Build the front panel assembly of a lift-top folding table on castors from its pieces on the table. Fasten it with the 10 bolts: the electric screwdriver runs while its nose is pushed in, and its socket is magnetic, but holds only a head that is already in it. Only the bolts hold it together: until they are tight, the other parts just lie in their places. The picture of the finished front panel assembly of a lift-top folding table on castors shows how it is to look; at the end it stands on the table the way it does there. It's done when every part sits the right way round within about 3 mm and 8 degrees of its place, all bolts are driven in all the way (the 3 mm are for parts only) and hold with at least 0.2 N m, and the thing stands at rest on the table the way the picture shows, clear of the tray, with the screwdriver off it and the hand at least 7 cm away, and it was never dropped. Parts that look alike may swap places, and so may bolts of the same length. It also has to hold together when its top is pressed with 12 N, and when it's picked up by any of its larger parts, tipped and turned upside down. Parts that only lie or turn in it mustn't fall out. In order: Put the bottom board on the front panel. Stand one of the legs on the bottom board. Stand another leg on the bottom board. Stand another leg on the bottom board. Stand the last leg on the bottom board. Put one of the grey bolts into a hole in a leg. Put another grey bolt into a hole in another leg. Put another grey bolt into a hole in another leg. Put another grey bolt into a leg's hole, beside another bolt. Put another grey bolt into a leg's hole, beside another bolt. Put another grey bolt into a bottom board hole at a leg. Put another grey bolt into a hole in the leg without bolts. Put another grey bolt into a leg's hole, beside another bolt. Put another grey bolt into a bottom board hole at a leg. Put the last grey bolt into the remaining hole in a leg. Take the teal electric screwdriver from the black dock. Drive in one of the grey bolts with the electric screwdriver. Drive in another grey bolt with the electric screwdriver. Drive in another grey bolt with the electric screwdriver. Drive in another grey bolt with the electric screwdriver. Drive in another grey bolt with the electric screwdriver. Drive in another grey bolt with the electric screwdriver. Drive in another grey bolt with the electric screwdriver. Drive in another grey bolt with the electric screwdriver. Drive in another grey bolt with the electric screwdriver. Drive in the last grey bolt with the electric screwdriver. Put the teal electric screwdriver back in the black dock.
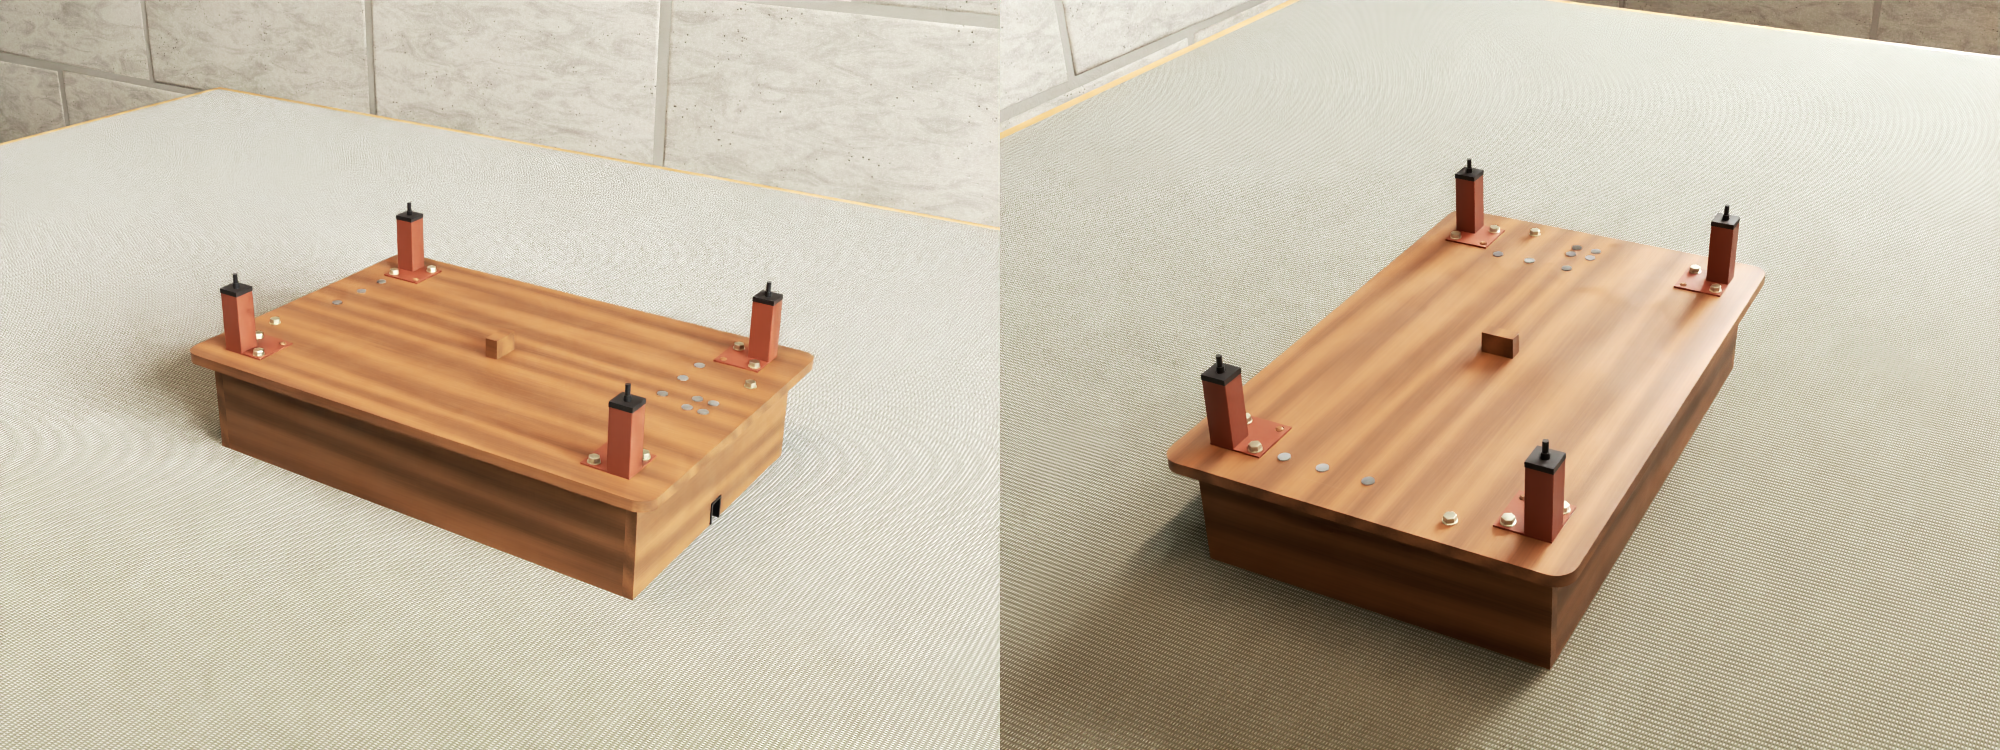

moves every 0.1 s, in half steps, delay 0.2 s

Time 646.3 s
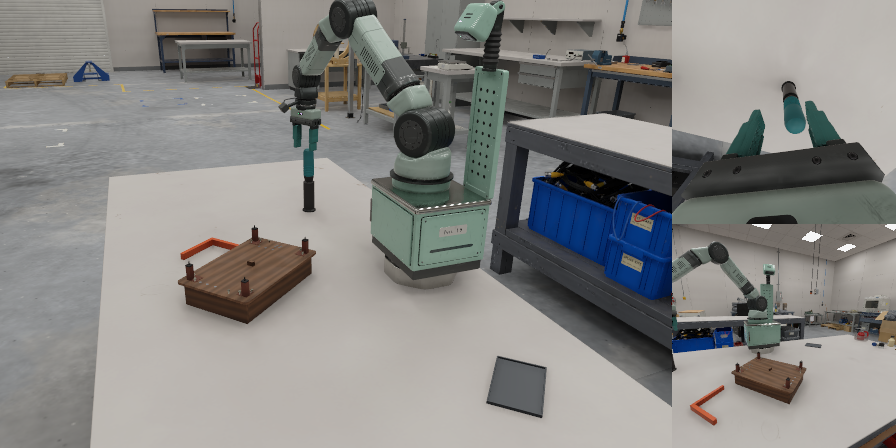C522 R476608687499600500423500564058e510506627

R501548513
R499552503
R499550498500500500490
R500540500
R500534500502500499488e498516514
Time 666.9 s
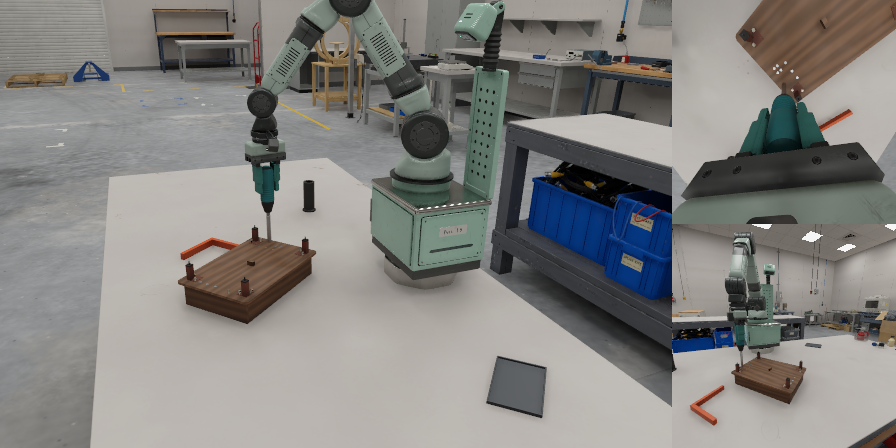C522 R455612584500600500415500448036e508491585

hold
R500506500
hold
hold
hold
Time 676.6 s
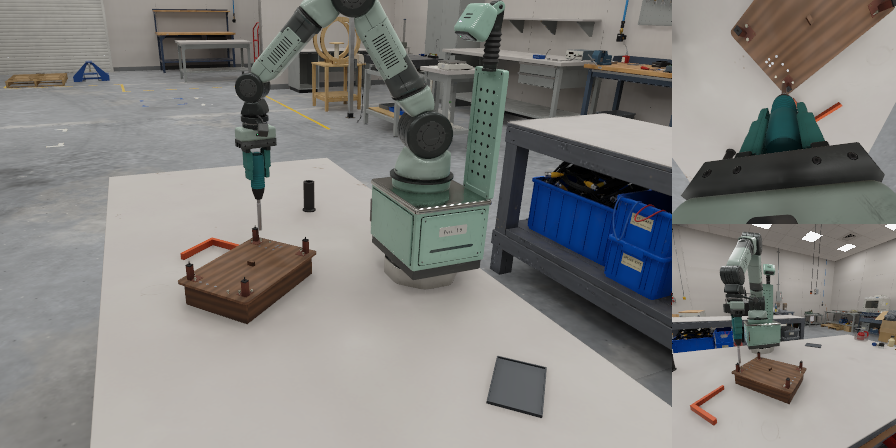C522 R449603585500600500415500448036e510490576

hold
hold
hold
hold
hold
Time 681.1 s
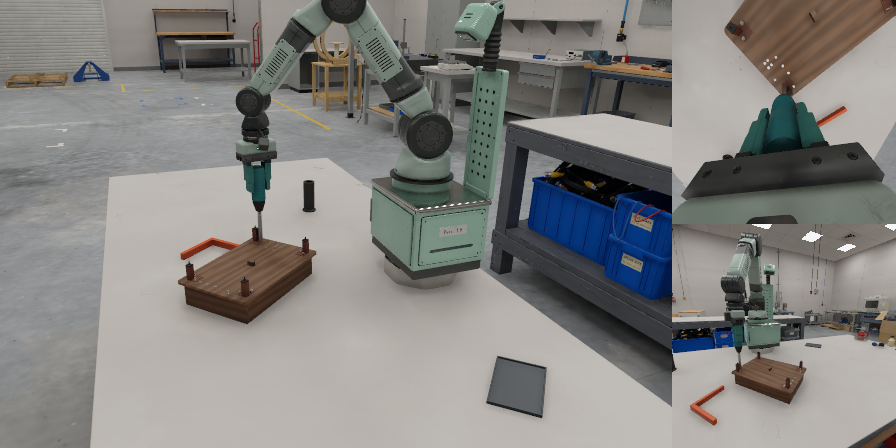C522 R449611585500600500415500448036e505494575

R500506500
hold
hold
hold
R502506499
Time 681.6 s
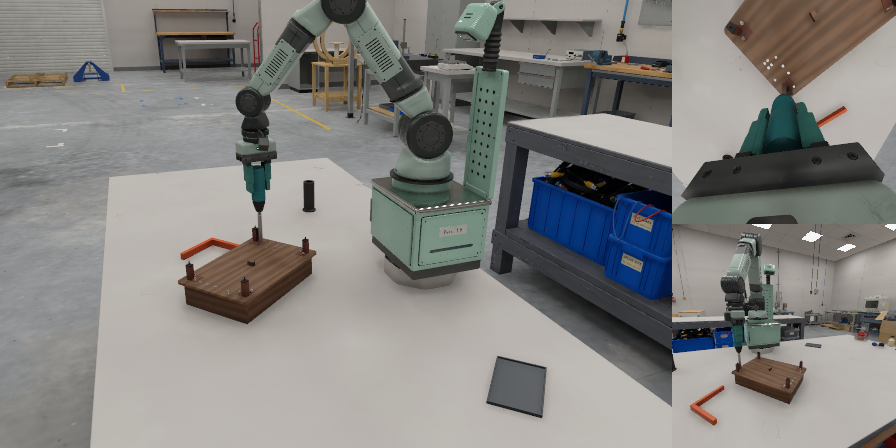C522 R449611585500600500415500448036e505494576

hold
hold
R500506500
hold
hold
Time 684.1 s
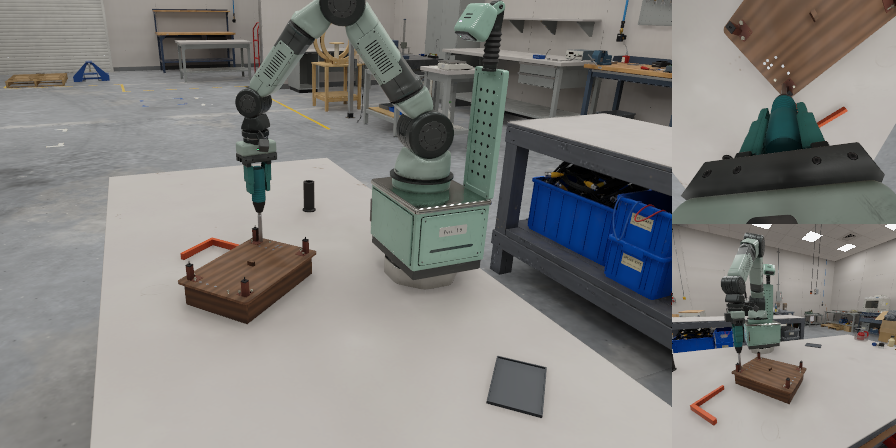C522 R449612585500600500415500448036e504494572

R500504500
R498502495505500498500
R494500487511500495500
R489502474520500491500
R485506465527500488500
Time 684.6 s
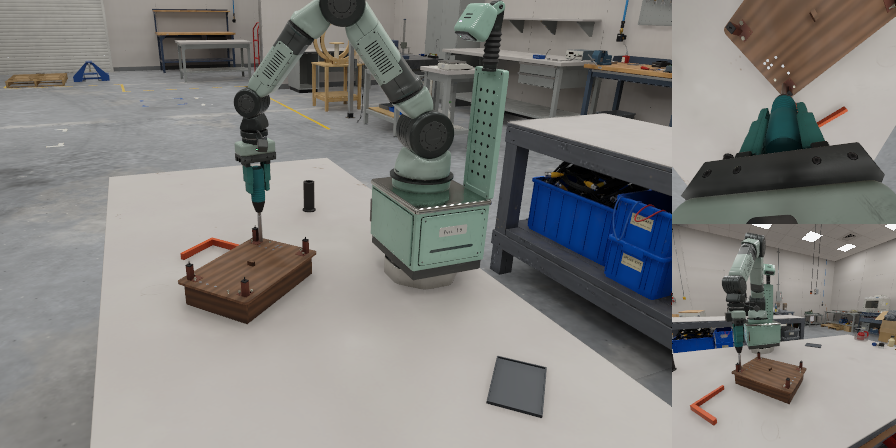C522 R448611584502600504415504448036e504495568

R482510460533500485500
R483512462531500486500
R484516463529500487500
R490510472522500490500
R496490480505500498500
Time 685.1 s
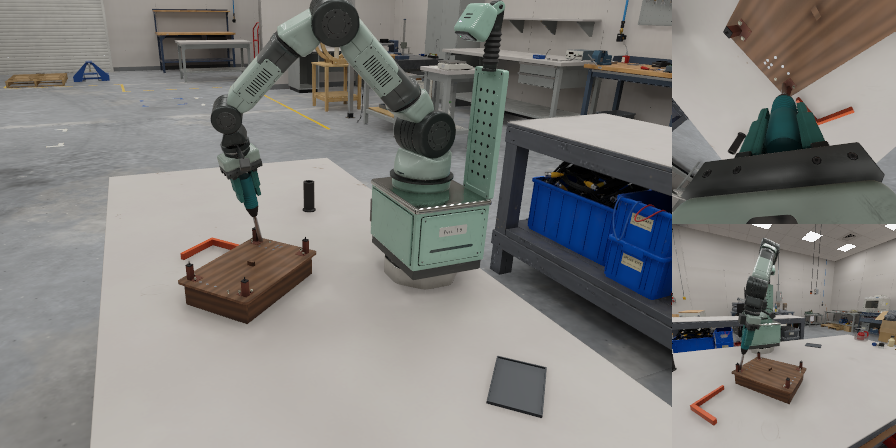C522 R444613573515594532417529453036e497506548

R500470491489500505500
R502462510478500510500
R504464524473498512500
R504468533470498511500
R501470537470500511500
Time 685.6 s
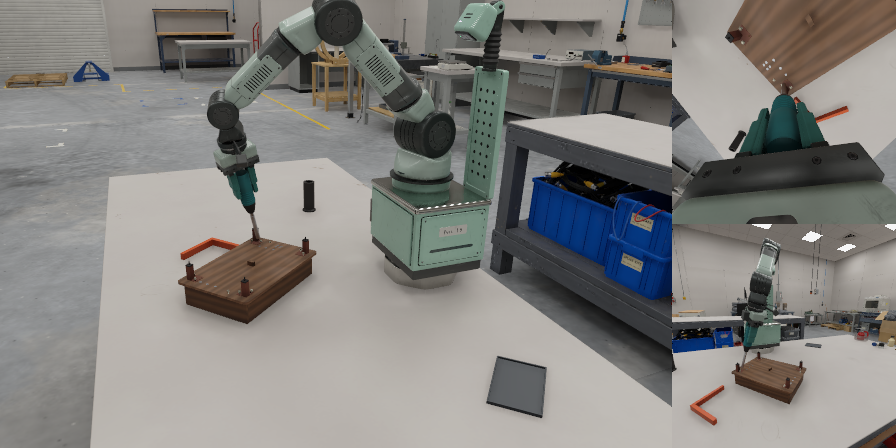C522 R444607573510597522416520450036e502500554

R501474537474502511500
R500480530479502512500
R495490524486500508500
R494500516495500502500
R495502509
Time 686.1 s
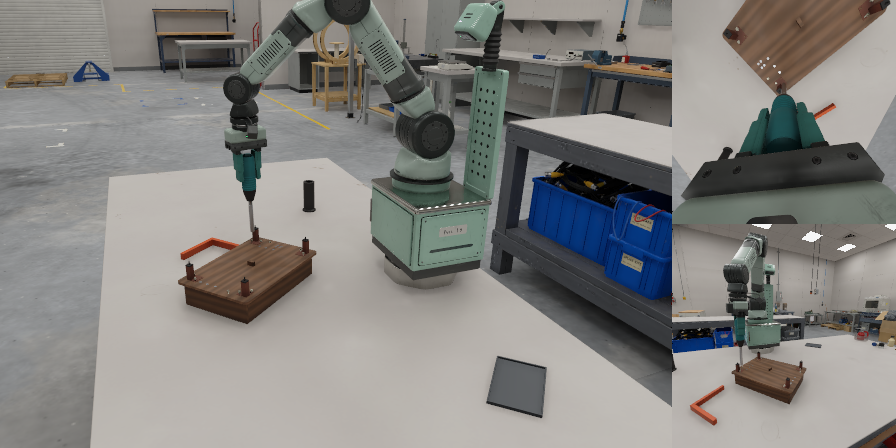C522 R444602582500600500415500448036e507493569

hold
hold
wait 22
R500502500
R501506502
R501508502
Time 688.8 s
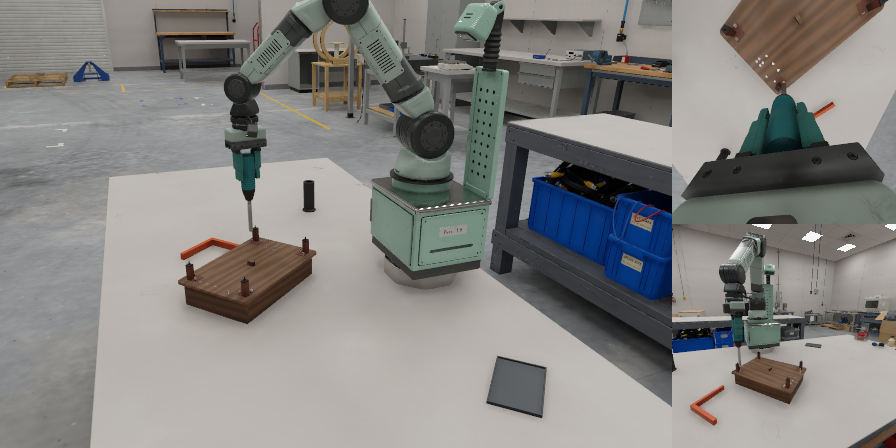C522 R443603583500600500415500448036e506494570

R499508503
R498510501
R500510500
R500508500
R500508500
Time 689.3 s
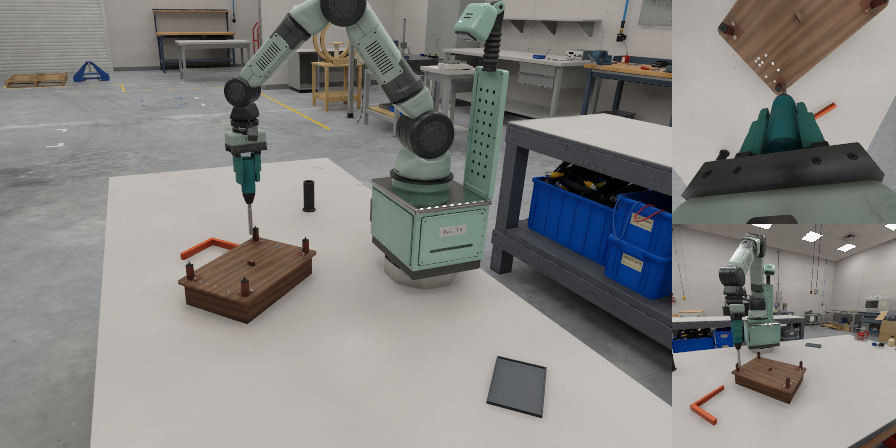C522 R443606583500600500415500448036e504495570

R500508500
R501508502
R501508502
R500508500
R500506500
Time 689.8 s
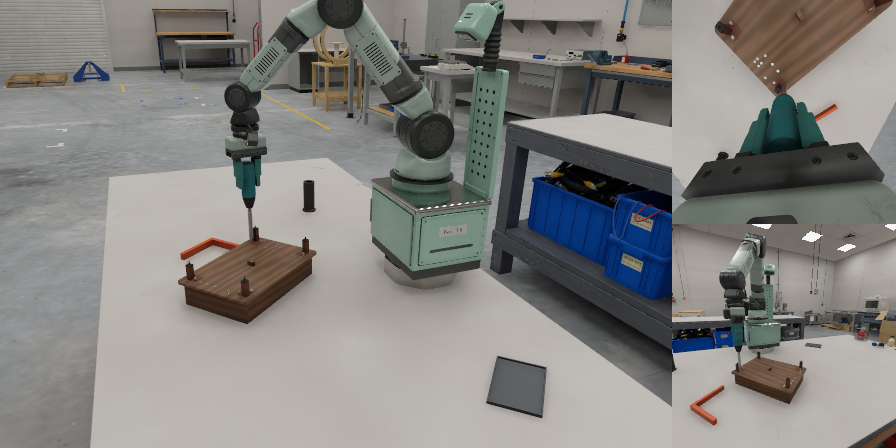C522 R443609583500600500415500448036e502496570

R500506500
R500510500
R500510500
R500510500
hold
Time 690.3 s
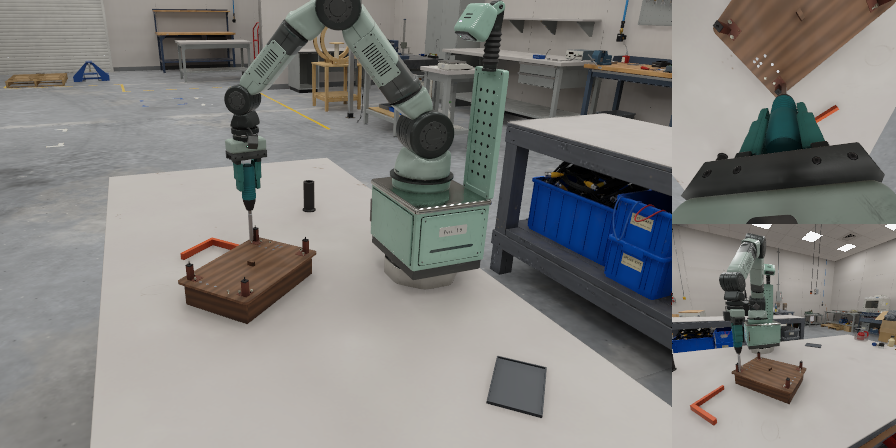C522 R443610583501600500415500448036e501497570

hold
hold
hold
hold
R500506500
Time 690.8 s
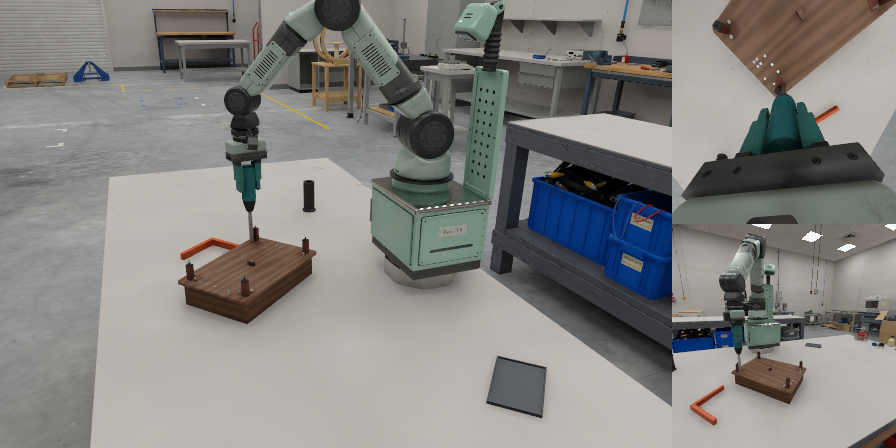C522 R443611583501600500415500448036e501497570

hold
hold
R502506499
hold
R500506500
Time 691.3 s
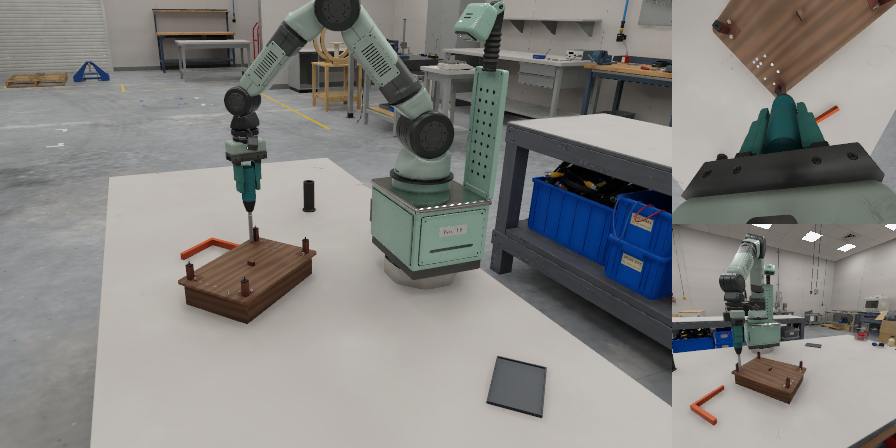C522 R443611583501600500415500448036e501497570

R500506500
hold
hold
hold
R500506500
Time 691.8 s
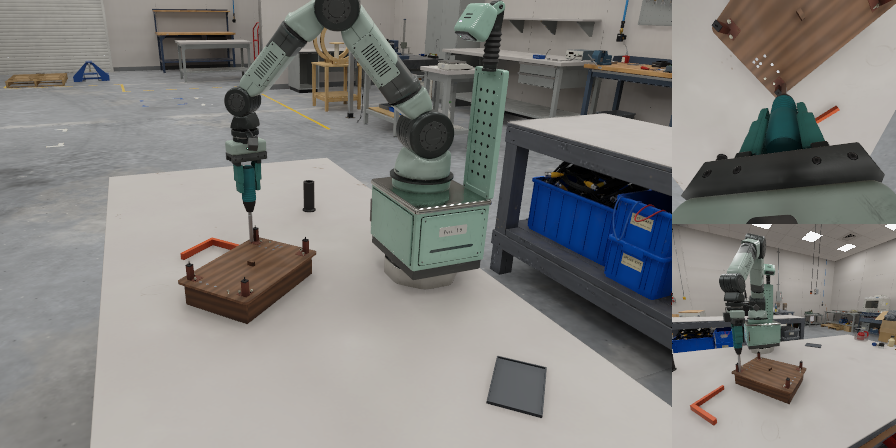C522 R443611583501600500415500448036e501497570

hold
R500506500
hold
R502506499
hold
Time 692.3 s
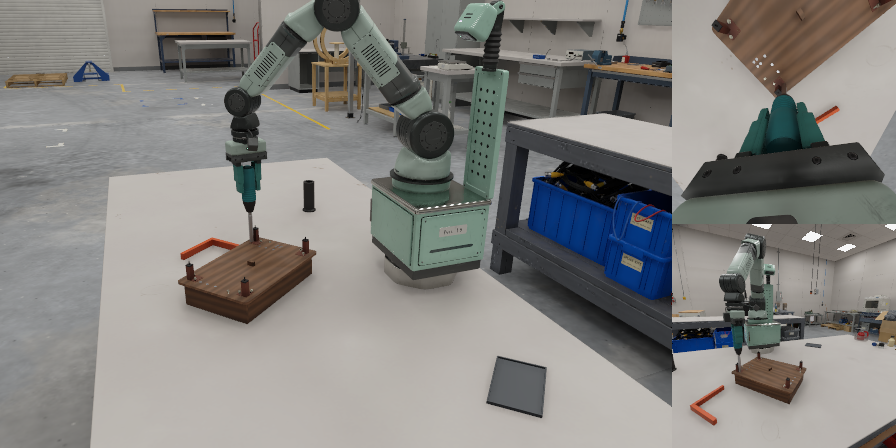C522 R443611583501600500415500448036e501497570

R500506500
R500506500
hold
hold
R500506500
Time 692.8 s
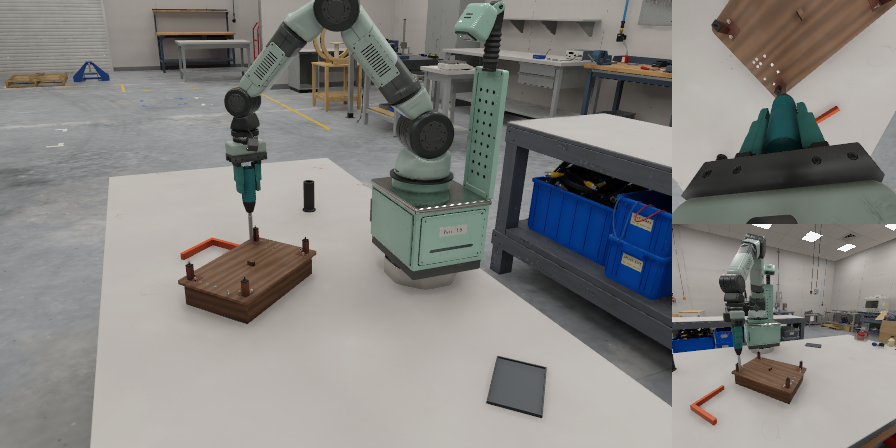C522 R443611583501600500415500448036e501497570

hold
hold
R502506499
hold
R500506500
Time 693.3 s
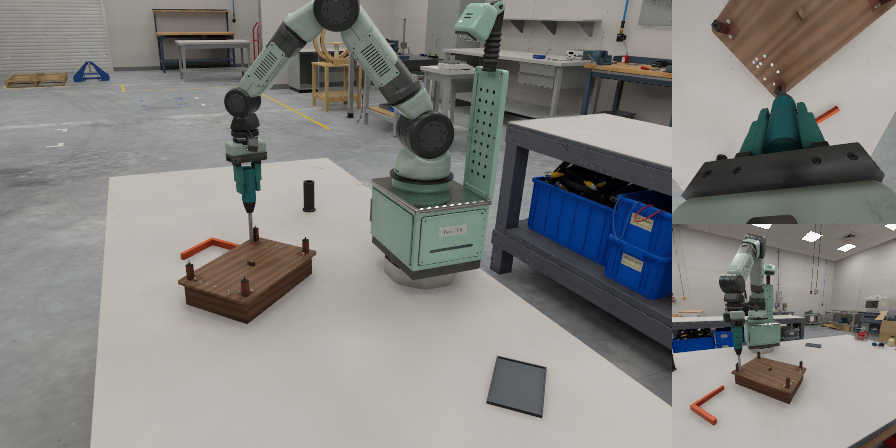C522 R443611583501600500415500448036e501497570

R500506500
hold
hold
R500506500
hold
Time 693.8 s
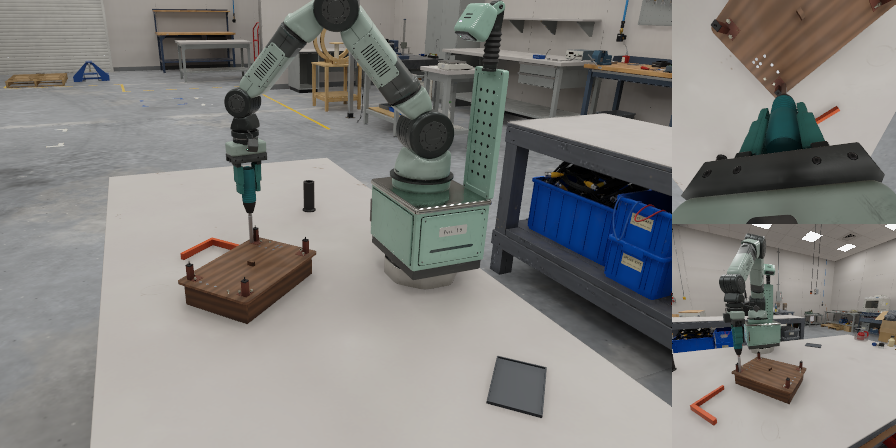C522 R443612583501600500415500448036e501497570

hold
R502506499
hold
hold
R500506500
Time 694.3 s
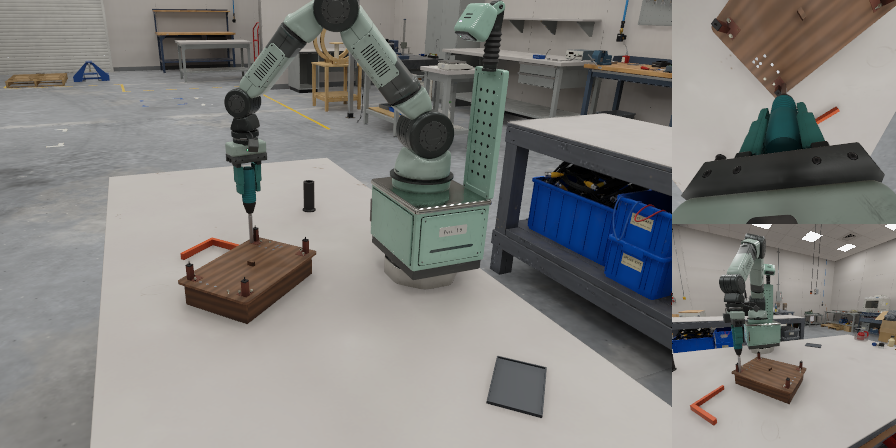C522 R443612583500600500415500448036e501497570

hold
hold
hold
hold
hold
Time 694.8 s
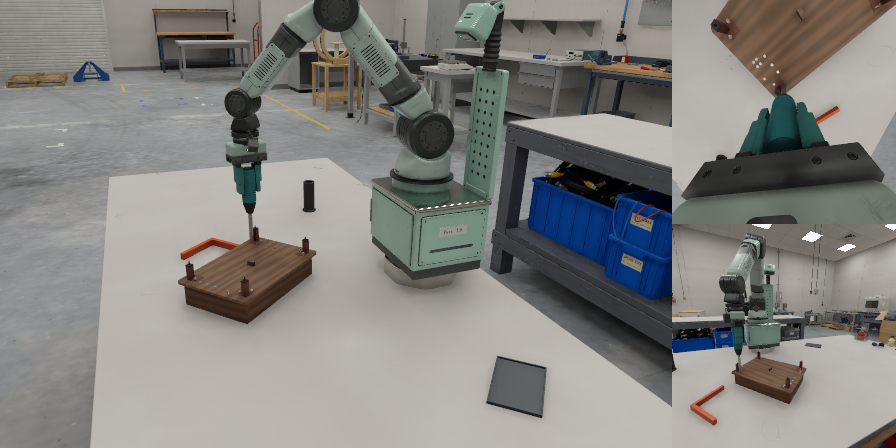C522 R443612583501600500415500448036e500497570

hold
hold
hold
hold
hold
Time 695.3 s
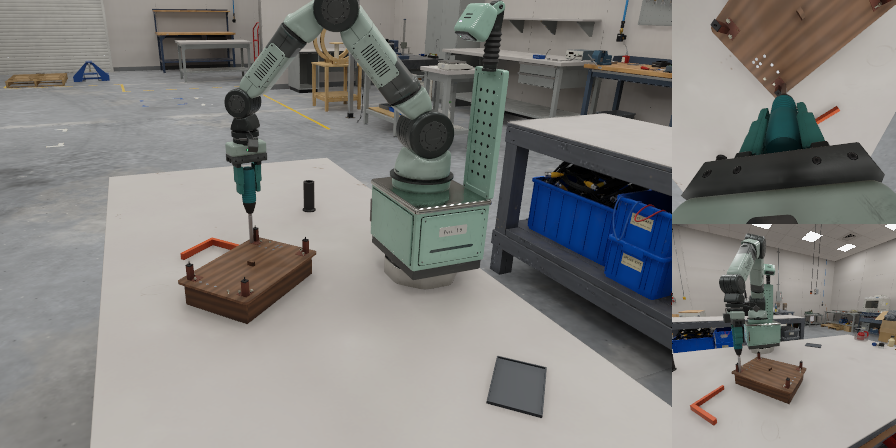C522 R443612583501600500415500448036e500497570

hold
hold
hold
R499506498
R498502495504500500500
R494498487510500498500
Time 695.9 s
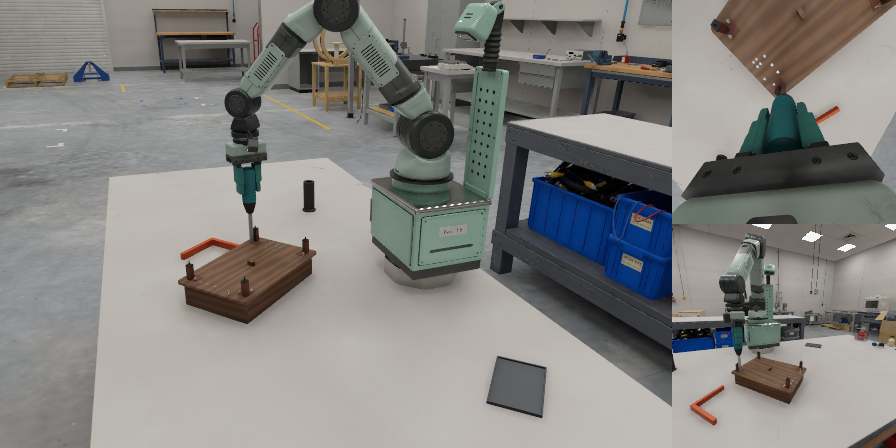C522 R443612583501600500415500448036e500497570

R489502474521500493500
R484506463527500488500
R482510460531500486500
R483512462531500486500
R484514463527500488500
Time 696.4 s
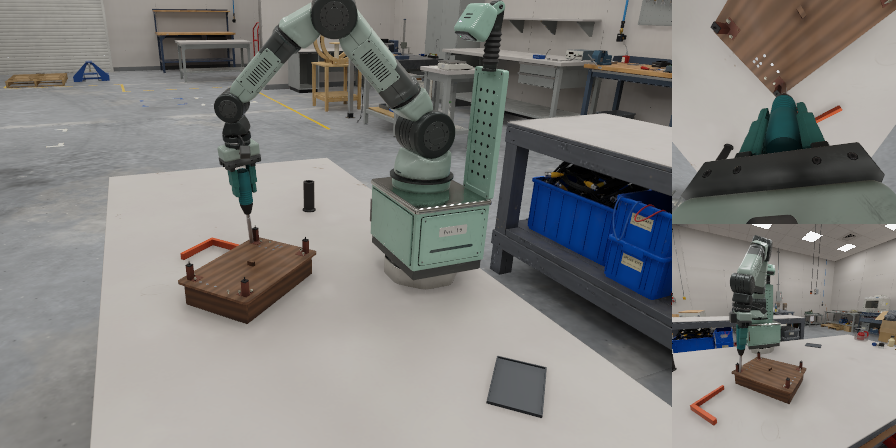C522 R440612577508598517415516449036e497504555

R486512464524500489500
R488494464514500496500
R487472455
R477456449493502503500
R469456439485500506500
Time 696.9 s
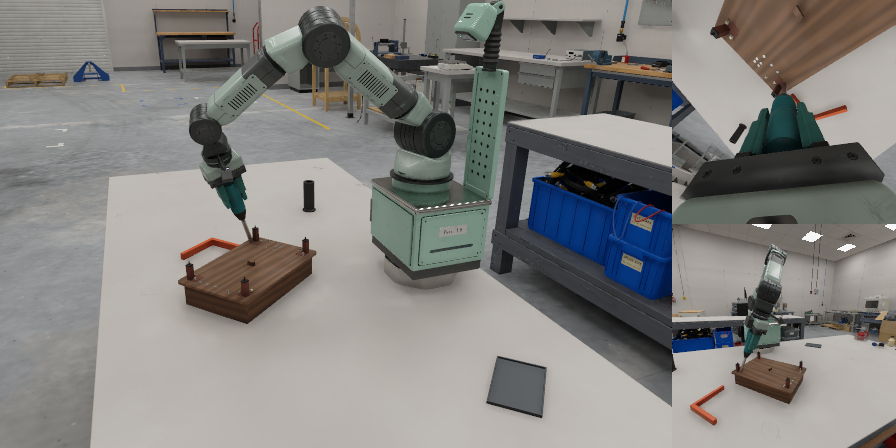C522 R436612567517591537417533454036e494513542

R466464438480500509500
R466472438478502510500
R467478436477502512500
R470486437477500512500
R475490439478498510500
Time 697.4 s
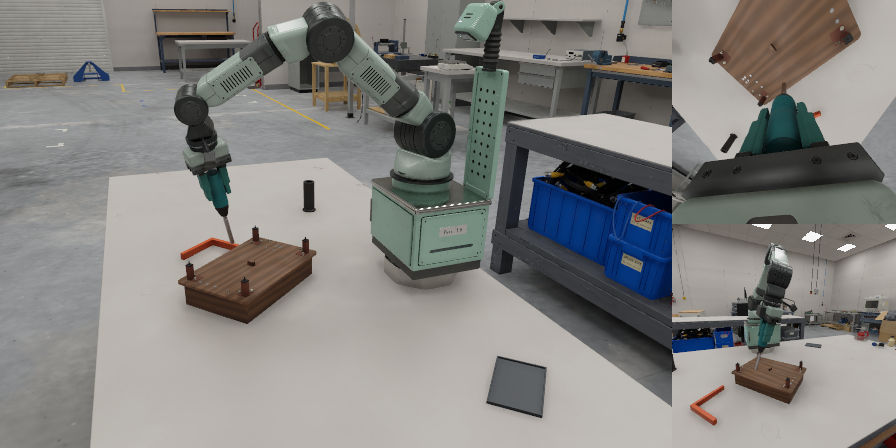C522 R427603550510597521415519451036e495510544

R481494443480498509500
R483494446484498507500
R486496449487500506500
R488498457493500503500
R487500462496500502500
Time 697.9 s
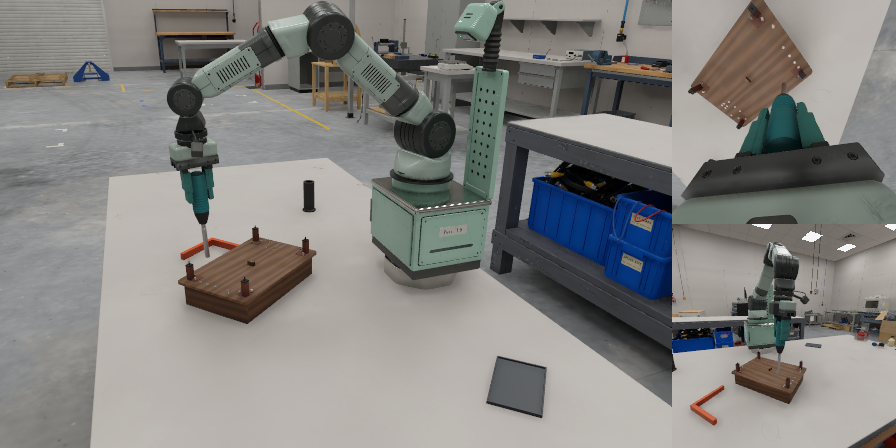C522 R422601534501600503415503448036e495510545

R488504473498500501500
R488508483
R492506492
hold
hold
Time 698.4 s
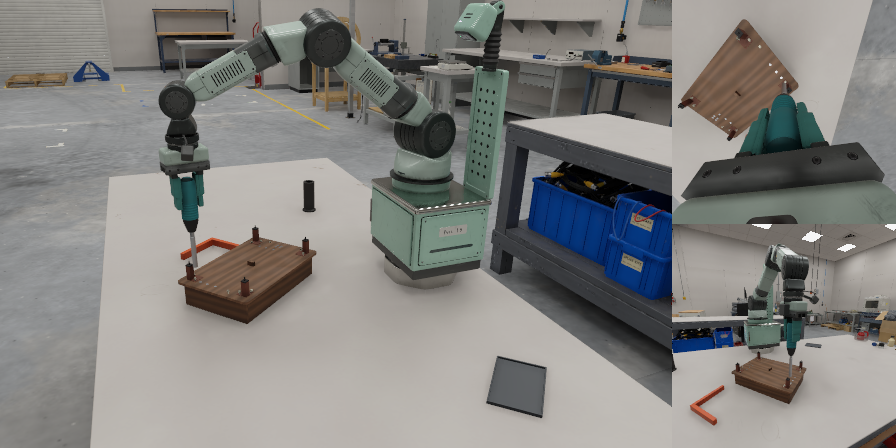C522 R418603527500600500415500448036e492514543

hold
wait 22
R500492500
R500484500
R500482500
R500486500
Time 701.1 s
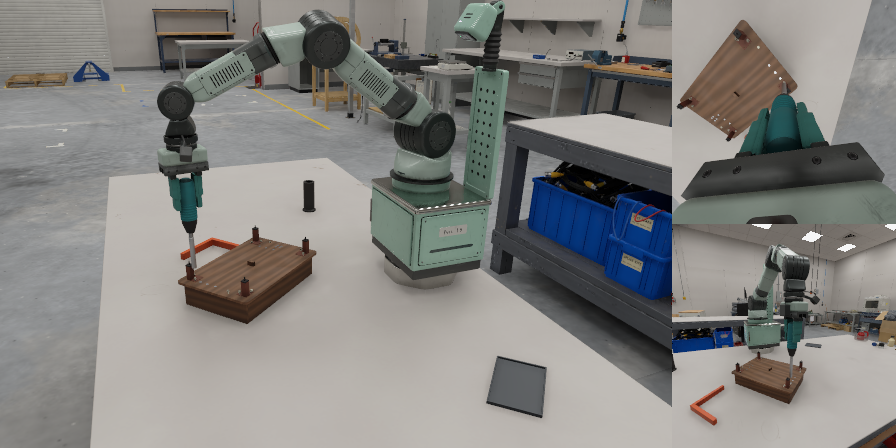C522 R418601527500600500415500448036e493514543

hold
hold
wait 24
R500500500
R499504503
R497508503
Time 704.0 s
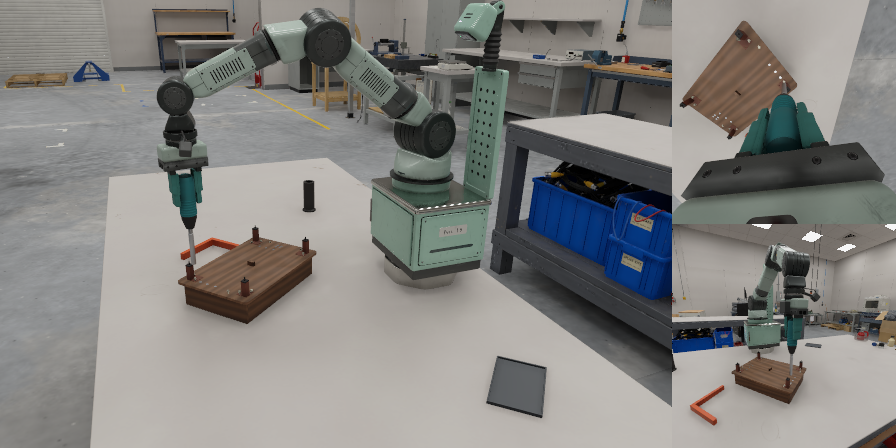C522 R418600527500600500415500448036e493513543

R497508503
R499508503
R499510503
R501510502
R500508500
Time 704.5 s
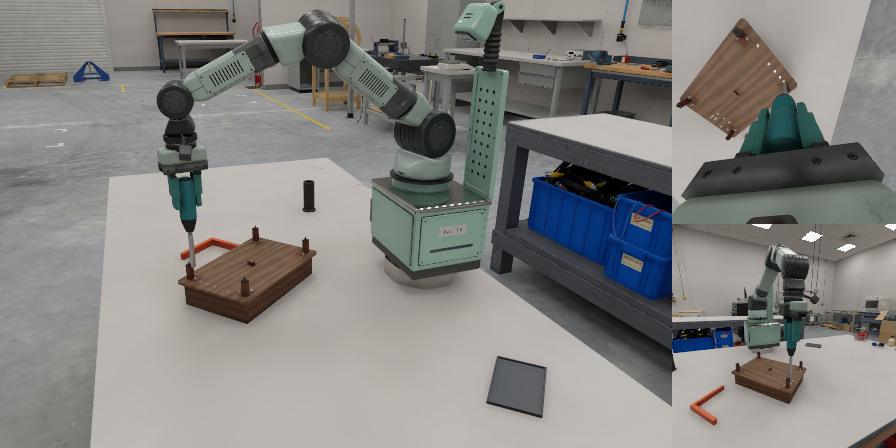C522 R418603527500600500415500448036e492514543

R500508500
R500510500
R500510500
R500508500
R500508500
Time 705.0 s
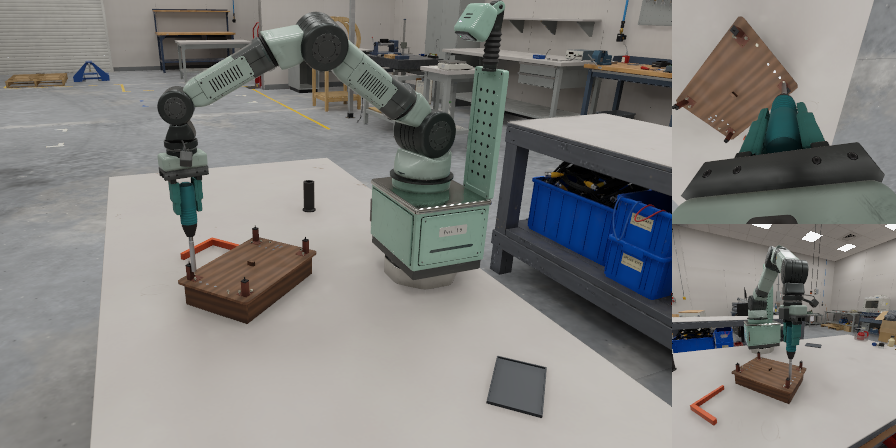C522 R418605528500600500415500448036e492515543

R500508500
R500508500
R500508500
R500508500
R501506502
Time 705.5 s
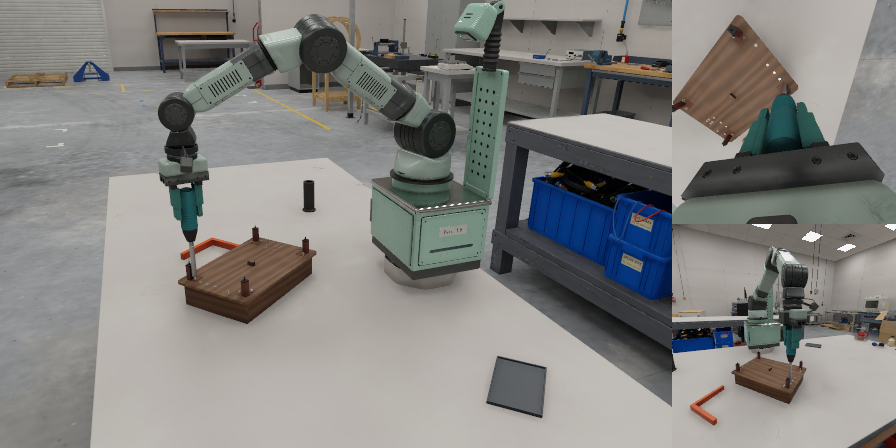C522 R418608527500600500415500448036e491516542

R500506500
R500508500
R500510500
hold
hold
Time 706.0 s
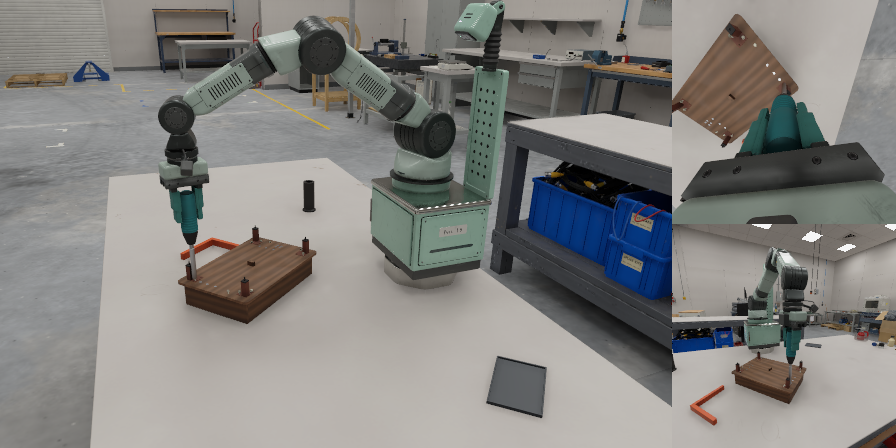C522 R418610528500600500415500448036e490517542

R502508499
hold
R500506500
hold
hold
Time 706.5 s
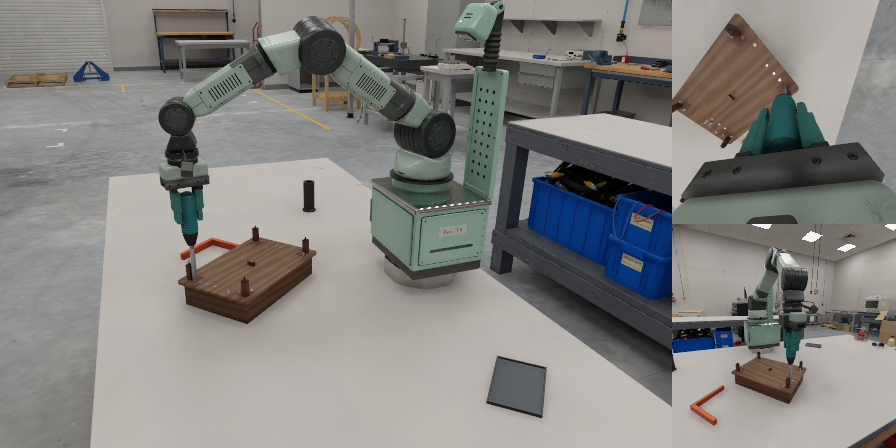C522 R418610528500600500415500448036e490517542

hold
hold
R500508500
hold
hold
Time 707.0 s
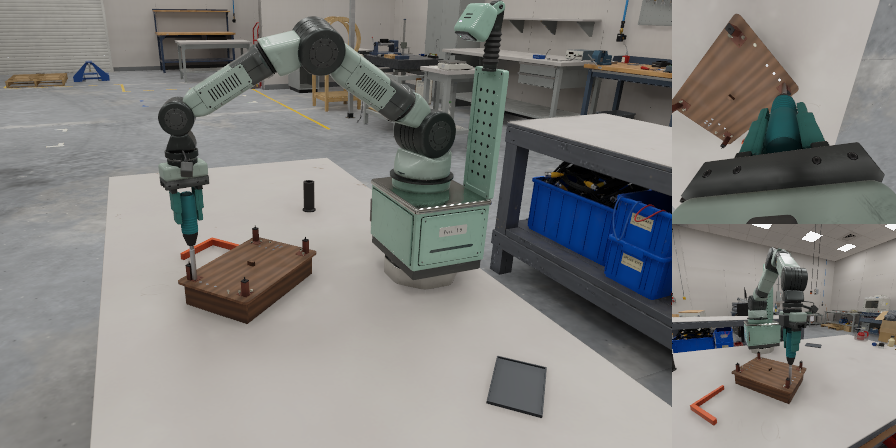C522 R418610528500600500415500448036e490517542

hold
hold
hold
hold
hold
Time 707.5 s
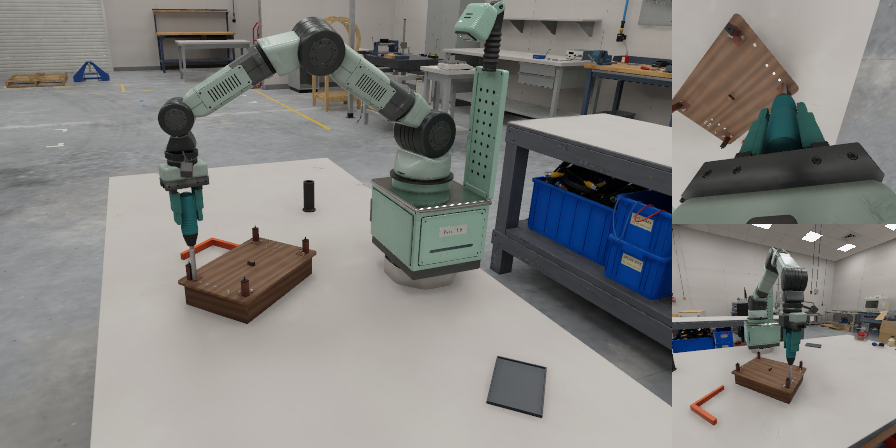C522 R418611528500600500415500448036e490518542

R502508499
hold
hold
hold
hold
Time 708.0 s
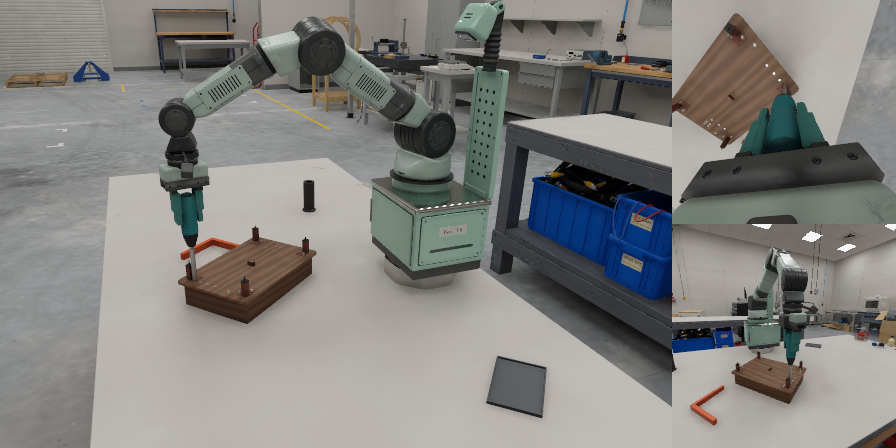C522 R418611528500600500415500448036e490517542

hold
R500508500
hold
hold
hold
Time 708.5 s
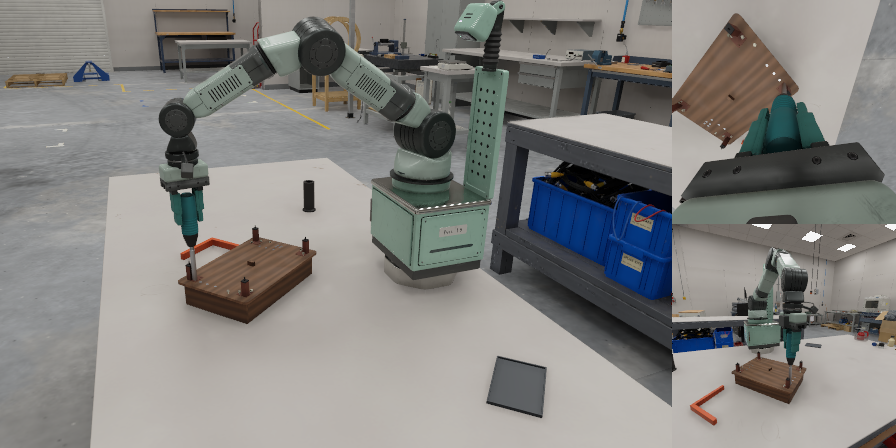C522 R418611528500600500415500448036e490518542

hold
hold
hold
R500508500
hold
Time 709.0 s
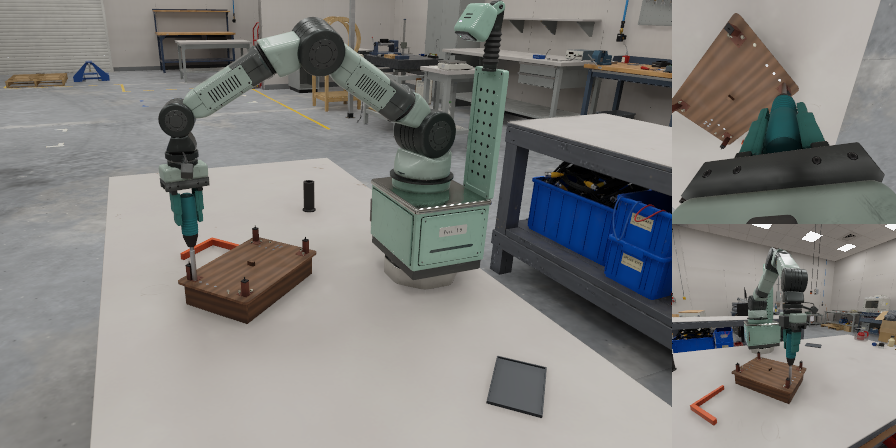C522 R418611528500600500415500448036e490518542

hold
hold
hold
hold
R500508500
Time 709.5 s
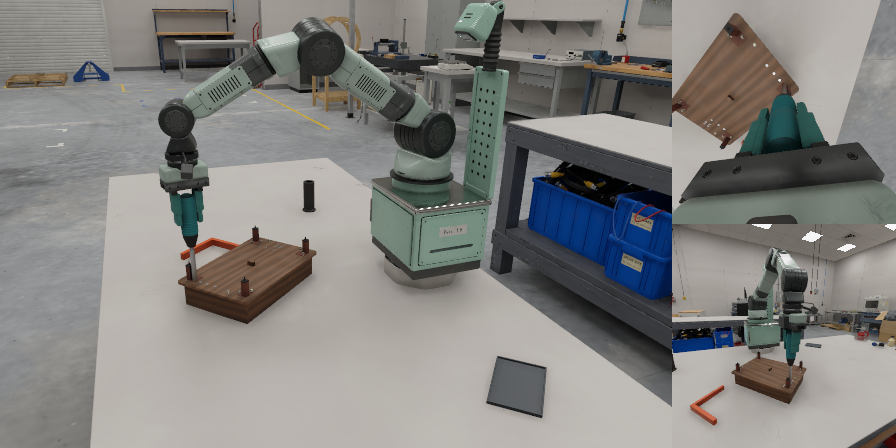C522 R418611528500600500415500448036e490518542

hold
hold
hold
hold
hold
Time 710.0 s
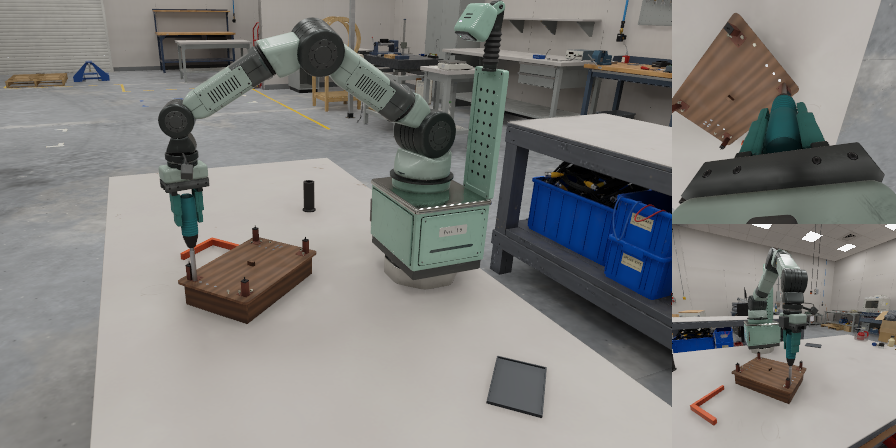C522 R418612528500600500415500448036e490518542

hold
hold
Re496498511
hold
hold
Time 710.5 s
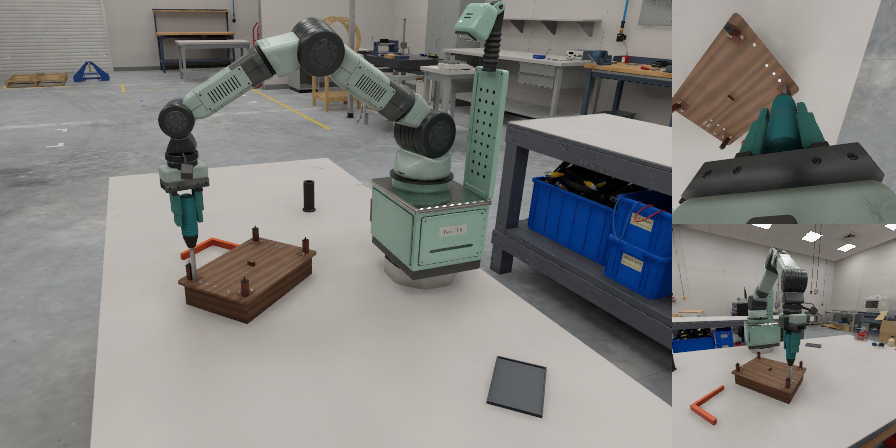C522 R418612528500600500415500448036e489518543

hold
hold
hold
hold
hold
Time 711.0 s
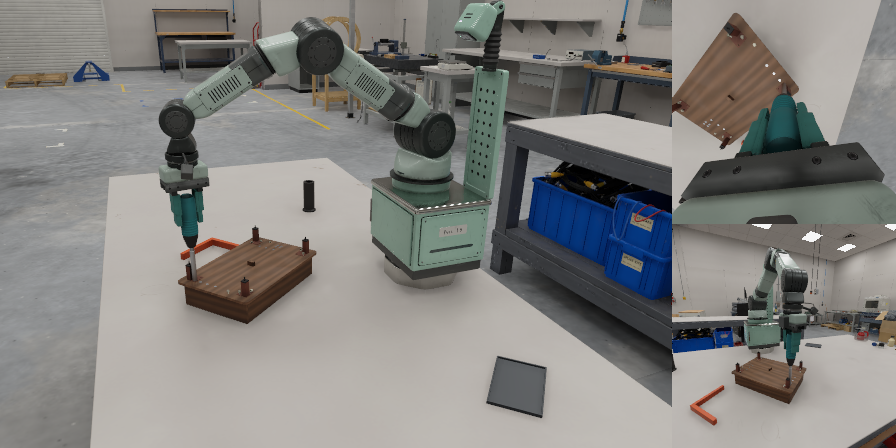C522 R418612528500600500415500448036e489518544

hold
hold
hold
hold
hold
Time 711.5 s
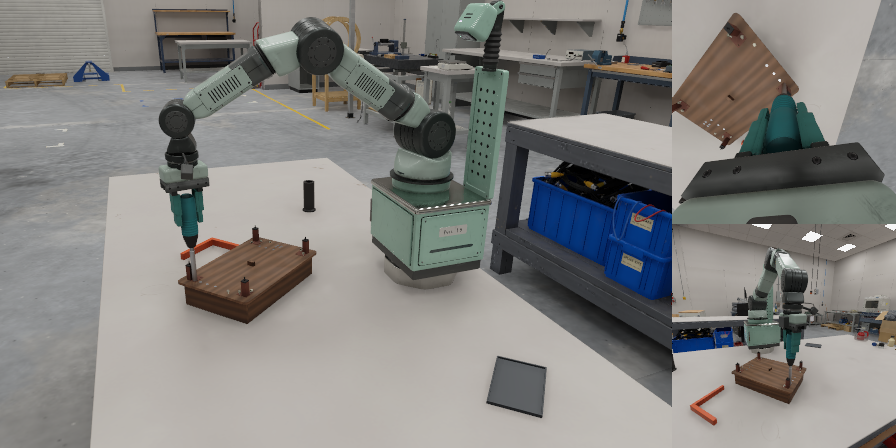C522 R418612528500600500415500448036e489518544

hold
hold
hold
hold
hold
